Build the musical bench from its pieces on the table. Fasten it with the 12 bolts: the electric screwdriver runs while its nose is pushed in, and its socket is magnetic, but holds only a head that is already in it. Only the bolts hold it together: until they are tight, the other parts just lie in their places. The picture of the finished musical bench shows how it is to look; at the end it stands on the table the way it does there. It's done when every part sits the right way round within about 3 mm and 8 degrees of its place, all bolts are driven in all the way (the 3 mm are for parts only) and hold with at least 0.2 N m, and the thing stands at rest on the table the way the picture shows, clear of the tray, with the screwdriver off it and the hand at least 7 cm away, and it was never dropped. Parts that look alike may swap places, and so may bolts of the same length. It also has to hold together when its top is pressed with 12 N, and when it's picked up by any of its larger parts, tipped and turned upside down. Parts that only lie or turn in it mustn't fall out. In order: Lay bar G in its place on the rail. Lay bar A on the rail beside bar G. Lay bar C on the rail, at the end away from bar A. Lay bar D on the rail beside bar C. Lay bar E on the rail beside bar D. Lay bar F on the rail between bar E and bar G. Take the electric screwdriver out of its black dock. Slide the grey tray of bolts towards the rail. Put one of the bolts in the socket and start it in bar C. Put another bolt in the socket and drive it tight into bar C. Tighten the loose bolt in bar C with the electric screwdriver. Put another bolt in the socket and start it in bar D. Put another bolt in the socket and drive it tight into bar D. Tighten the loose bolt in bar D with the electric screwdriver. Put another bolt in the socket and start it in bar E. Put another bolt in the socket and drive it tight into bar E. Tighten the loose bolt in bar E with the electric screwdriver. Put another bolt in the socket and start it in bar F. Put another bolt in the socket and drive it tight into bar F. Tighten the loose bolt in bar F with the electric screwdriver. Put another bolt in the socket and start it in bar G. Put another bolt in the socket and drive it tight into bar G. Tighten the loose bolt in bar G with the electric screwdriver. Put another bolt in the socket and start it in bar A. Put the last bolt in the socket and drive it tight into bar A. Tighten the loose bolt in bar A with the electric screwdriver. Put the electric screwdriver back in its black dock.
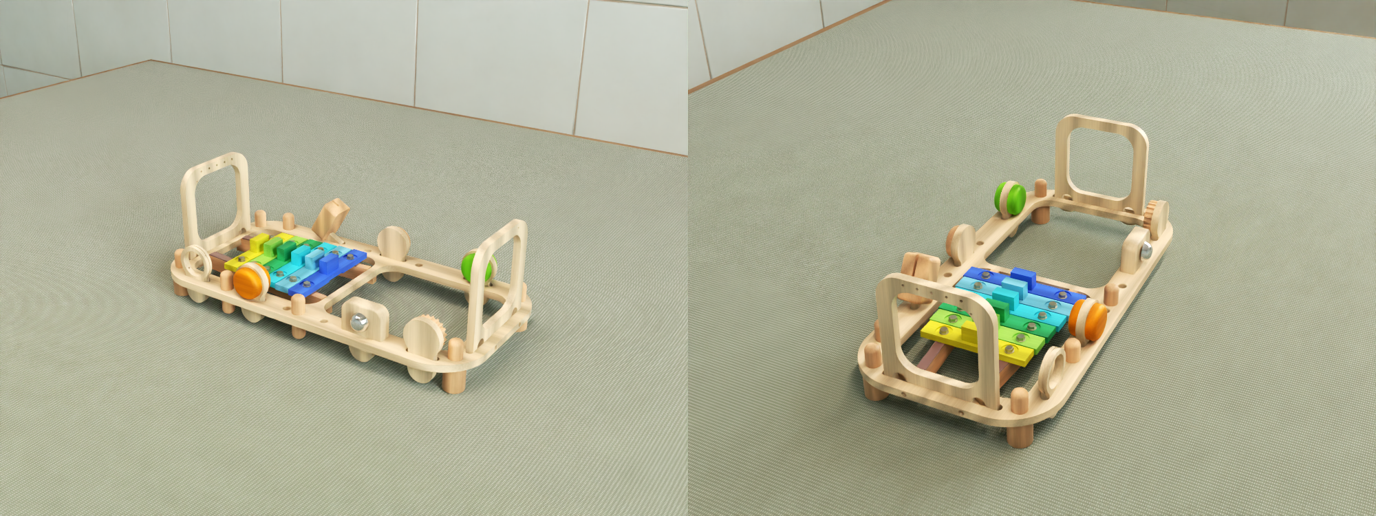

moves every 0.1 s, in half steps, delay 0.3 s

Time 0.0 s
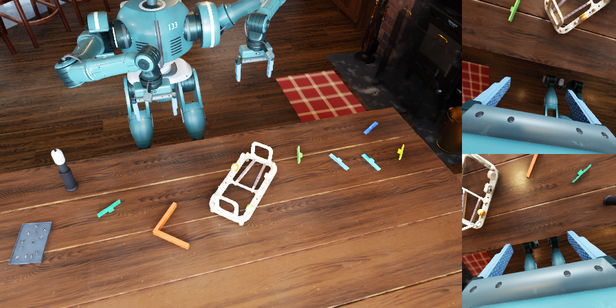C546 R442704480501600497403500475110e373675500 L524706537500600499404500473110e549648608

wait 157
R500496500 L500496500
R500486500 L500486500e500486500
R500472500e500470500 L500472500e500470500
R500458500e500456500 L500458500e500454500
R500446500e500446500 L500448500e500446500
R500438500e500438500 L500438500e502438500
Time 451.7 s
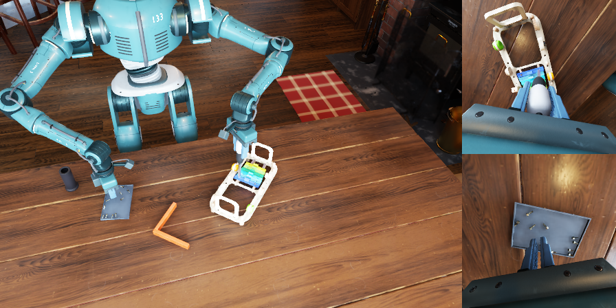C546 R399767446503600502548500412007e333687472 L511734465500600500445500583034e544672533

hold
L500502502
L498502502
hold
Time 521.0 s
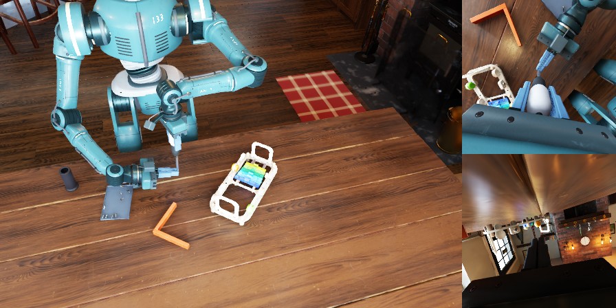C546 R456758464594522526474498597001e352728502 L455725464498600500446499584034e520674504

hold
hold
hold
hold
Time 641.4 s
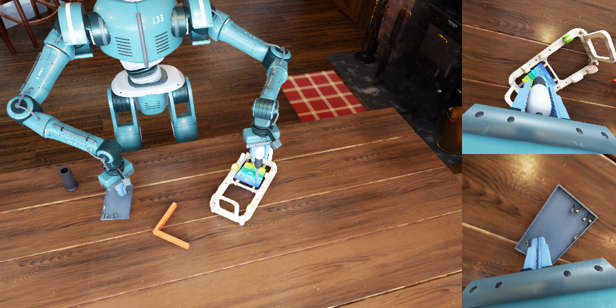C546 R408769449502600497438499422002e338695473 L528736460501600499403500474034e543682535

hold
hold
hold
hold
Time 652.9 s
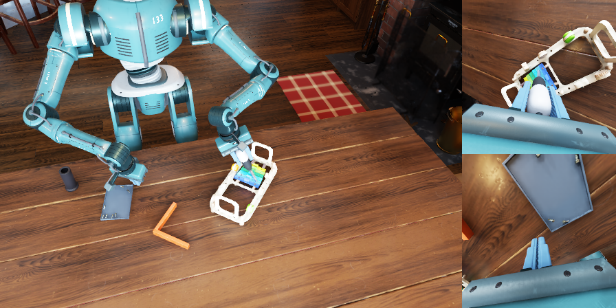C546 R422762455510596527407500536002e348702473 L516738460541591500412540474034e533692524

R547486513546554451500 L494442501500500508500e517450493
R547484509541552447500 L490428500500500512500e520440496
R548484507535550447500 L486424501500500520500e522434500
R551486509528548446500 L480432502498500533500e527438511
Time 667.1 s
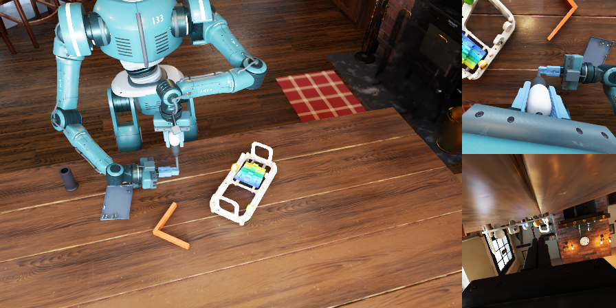C546 R456757464594523526474498596002e352728502 L456725464499600499400499498034e520676505

L500500500500538500500
L500498500500538500500
L500498500500538500500
L500500500500538500500
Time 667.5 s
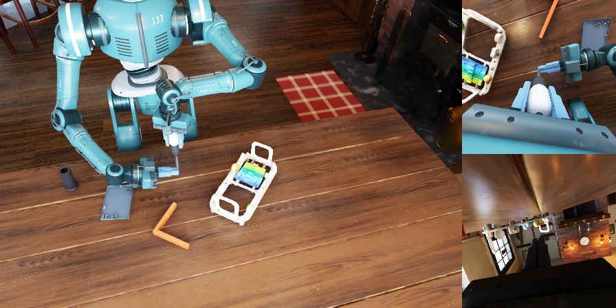C546 R456757464594523526474498596001e352728502 L456725464499600499403500526034e519676504

L502500500500538500500
L502500500500538500500e502490500
L500498498500538498500
L500498500498538498500
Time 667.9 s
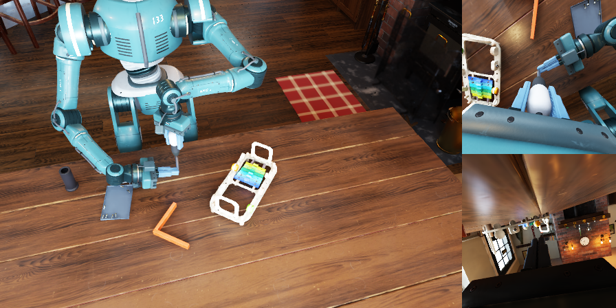C546 R456757464594523526474498596001e352728502 L455725464499600499414499551034e520675504

L498500500498538498500
L502500500498538500500
L502498498500528500500
hold
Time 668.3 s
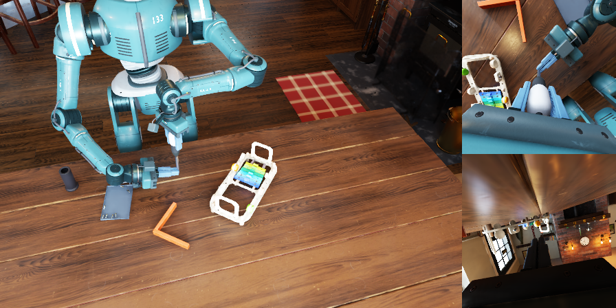C546 R456757464594523526474498596002e352728502 L455725464499600500432500573034e520674504

hold
L500500500498500498500
hold
hold
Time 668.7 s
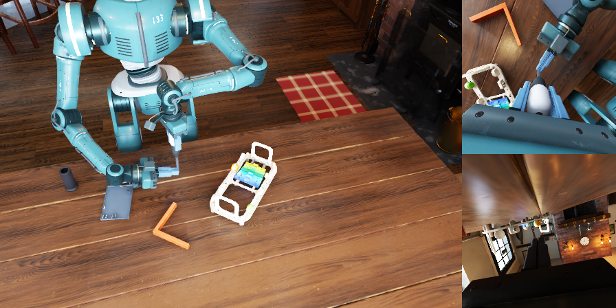C546 R456757464594523526474498596001e352728502 L455725464498600500444499583034e520674504

hold
hold
hold
hold
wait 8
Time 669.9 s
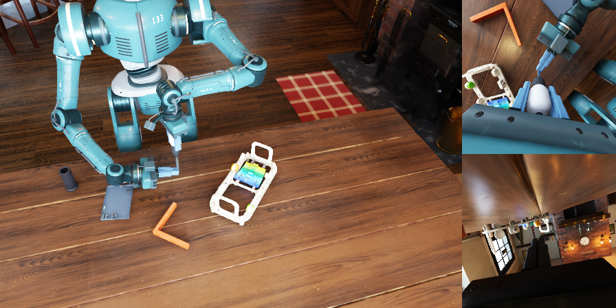C546 R456757464594523526474498596001e352728502 L455725465499600500444499583034e520674504

hold
hold
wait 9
R500500500500500500514
R500500500500500500508
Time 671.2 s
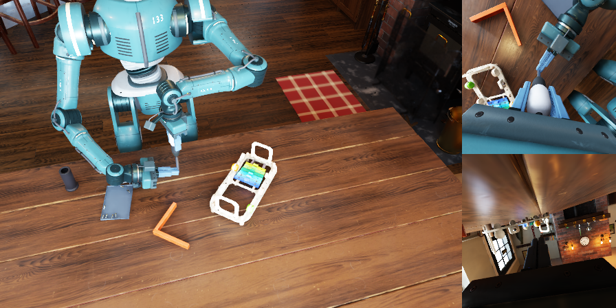C546 R456757464594522526474498596001e352728502 L455725465499600500444499583034e520674504

hold
hold
hold
hold
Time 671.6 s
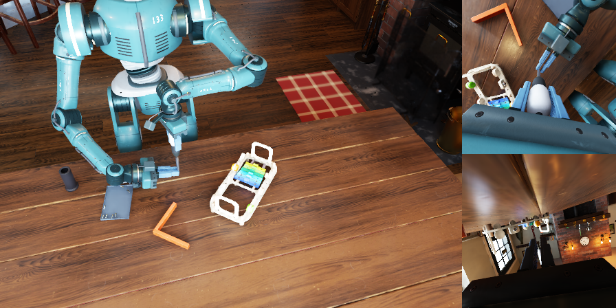C546 R456757464594522526474498596008e352728502 L455725464499600499444500583034e520674504

R498500500
R496500499 L498496502
R491502498 L498494502
R483502495 L500490500
R473502495 L500486500
R464502491499496504500 L508480500
R455504488498492511504 L522476500
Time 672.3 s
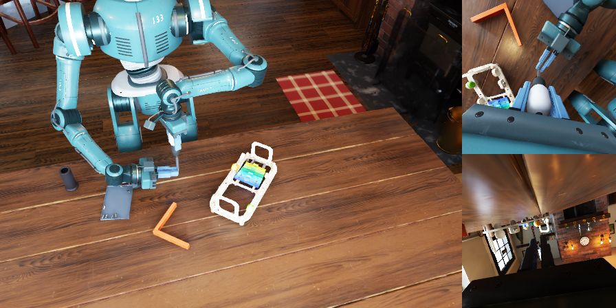C546 R455757464594522526474498596008e351728502 L455725465499600499444500583034e520673504

R453506489492482522500 L542476498
R454508495484468536500 L563476498
R458510496475456550500 L583478498
R458516496465446560500 L597478498
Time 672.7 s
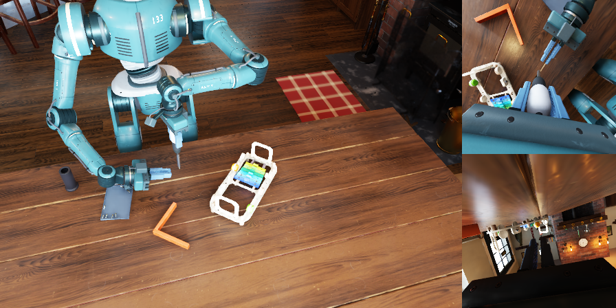C546 R448758462592526528471497596009e347726501 L457721465499600499444500583034e521672505

R458516494455440564500 L606482498e555482555
R455514490447436561500 L604484499500500498500
R457510486443434552500 L602488499
R458508484444430539500 L602490499
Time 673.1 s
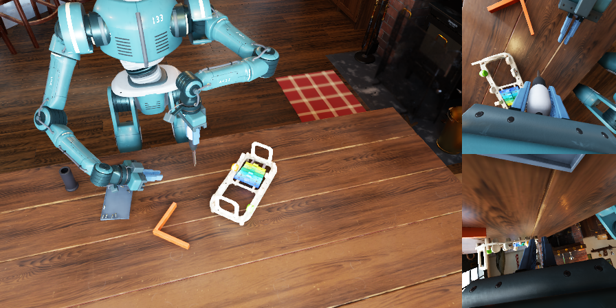C546 R439760461567559545445499584012e346716487 L473717464499600499445500583034e531669513

R462506483452422525500 L606494500
R466504484460414514500 L608498502
R471504485471410506500e506472478 L604504500
R473504485480410500500 L595508498e520494539
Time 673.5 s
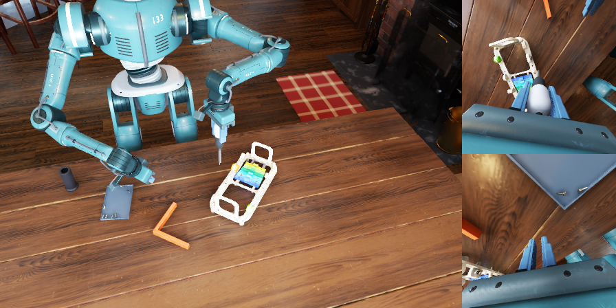C546 R430762458518592533413500549012e353705475 L495714464499600499445500583034e541667524

R475502486485414497500 L577520498500502498500
R477500488487414496500 L561532501
R480502490489414494500 L541544502
R481500487488414492500 L526546499
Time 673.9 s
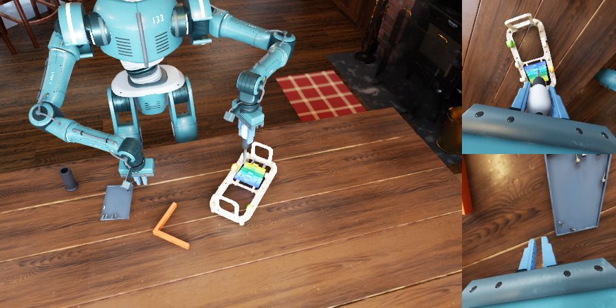C546 R425763455498599515401499487012e354699470 L517715464499600499445500583034e546666534

R482506489492418489500 L512542498
R482512491494420489500 L506530499
R486516492494434491500 L504514499
R491518496497454494500 L502504500
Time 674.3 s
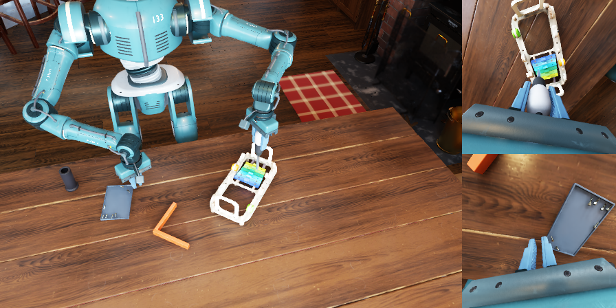C546 R420763454496600503427499431012e351696469 L527724464500600499445501584034e547668537

R495516497499474496500
R498512500500488498500
hold
hold
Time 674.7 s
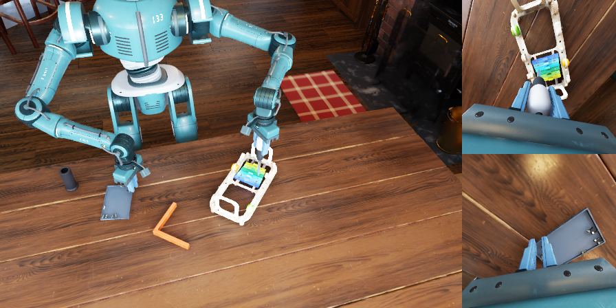C546 R417766453502600499467500406012e346694470 L528728464500600499445501584034e547670537

R500500500
hold
hold
hold
hold
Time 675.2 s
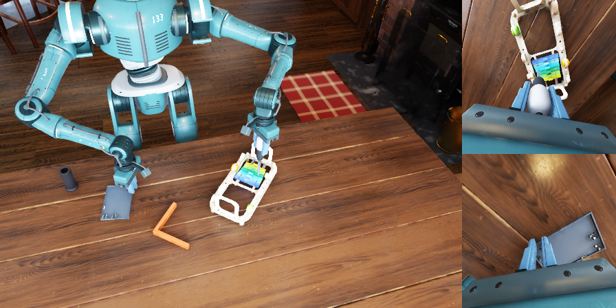C546 R417768453503600499472500404012e345695470 L528728464500600499445501584034e547670537

hold
hold
hold
hold
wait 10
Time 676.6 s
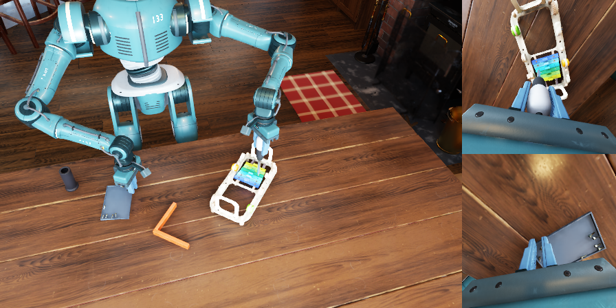C546 R416768453503600499472500404012e345695470 L528728464500600499445501584034e547670537

hold
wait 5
L500500500
L498504500
L498508502
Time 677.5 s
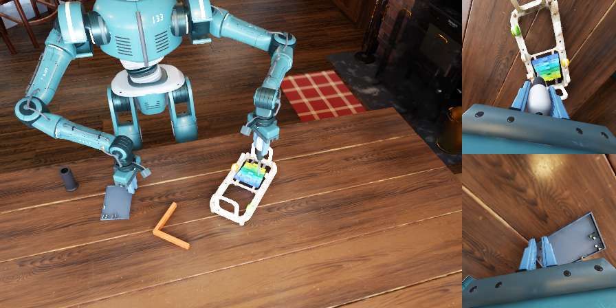C546 R417768453503600499472500404012e345695470 L528728464500600499445501584034e547670537

L498510502
L500510502
L500510502
L500510502
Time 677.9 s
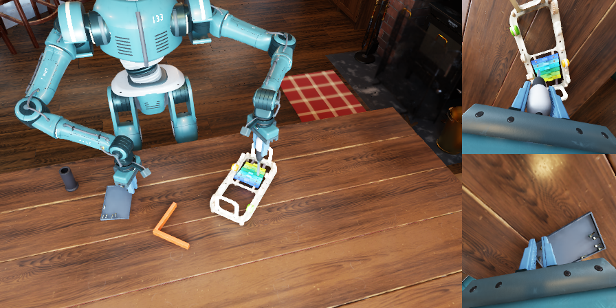C546 R417768453503600499472500404012e345695470 L528730464500600499445501584034e547671537

L500508500
L500508500
L500506500
L500506500
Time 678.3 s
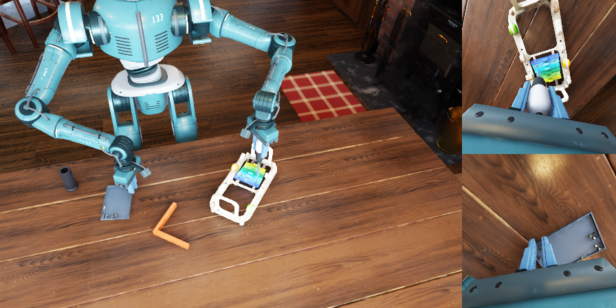C546 R417768453503600499472500404012e345695470 L528732464500600499445501584034e547671538

L500504500
L500506500
L500498500
hold
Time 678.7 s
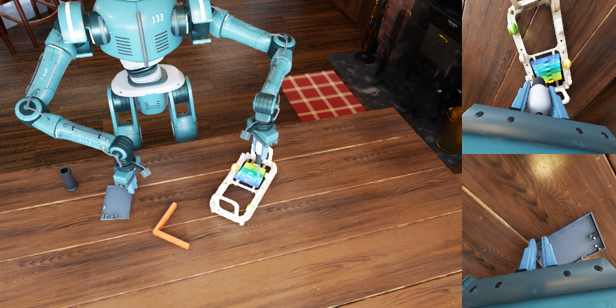C546 R417768453503600499472500404012e345695470 L528734464500600499445501584034e547672538

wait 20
L502498502
hold
hold
L500500502
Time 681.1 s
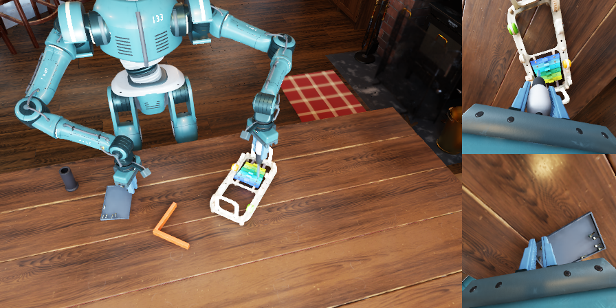C546 R417768453503600499472500404012e345695470 L528734464500600499445501584034e547672538

L498500502
L498498500
L498498498
L499498496
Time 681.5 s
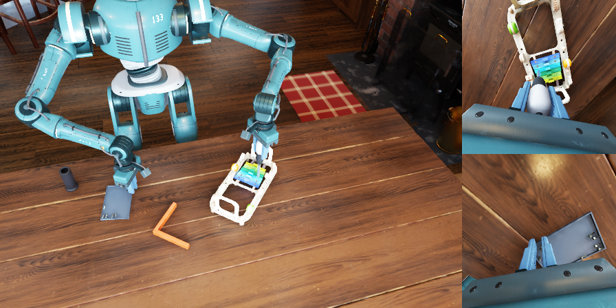C546 R416768453503600499472500404012e345695470 L528734464500600499445501584034e547672538

hold
L502498500
hold
L502498502
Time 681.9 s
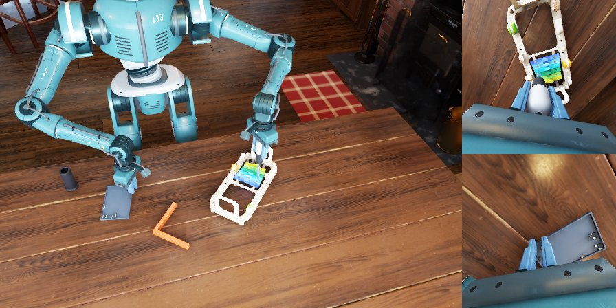C546 R417768453503600499472500404012e345695470 L528734464500600499445501584034e547672538

L501498504
L499498504
hold
L500500498
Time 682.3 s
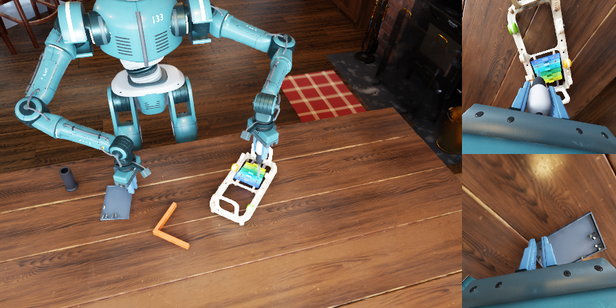C546 R416768453503600499472500404012e345695470 L528734464500600499445501584034e547672538

hold
hold
L500500502498500500500
hold
